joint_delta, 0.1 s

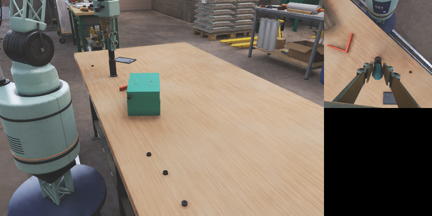R joints 0 14 134 0 31 5, 517 -4 183, 0 0 -100, 9 100 0, 39. Torso joints 15. Base. Camera -607 -960 538, 78 43 -46, 48 -88 0

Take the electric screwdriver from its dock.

R500500500500500500482 B500500500
